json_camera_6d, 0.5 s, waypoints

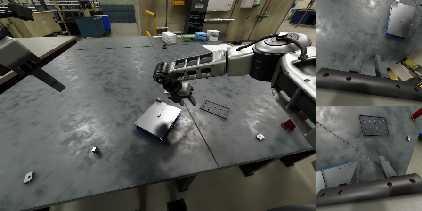R 142 -11 528, 60 50 62, 72 0 -70, 53. L -287 -59 306, 18 50 85, 85 36 -39, 30. Base. Head -10 42. Camera 457, 0 -74 -67
{"right": {"position": [0.142, -0.011, 0.528], "rotation": [0.350, -0.864, 0.361, 0.717, -0.001, -0.697], "gripper": 0.053}, "left": {"position": [-0.287, -0.059, 0.306], "rotation": [0.501, -0.789, 0.356, 0.846, 0.359, -0.394], "gripper": 0.030}, "base": [0.000, 0.000, 0.000], "head": [-0.180, 0.740]}

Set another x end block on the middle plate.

{"right": {"position": [0.290, 0.046, 0.479], "rotation": [0.458, -0.447, 0.769, 0.767, -0.240, -0.596], "gripper": 0.053}, "left": {"position": [-0.286, -0.059, 0.306], "rotation": [0.501, -0.789, 0.356, 0.846, 0.360, -0.393], "gripper": 0.030}, "base": [0.000, 0.000, 0.000], "head": [-0.180, 0.740]}
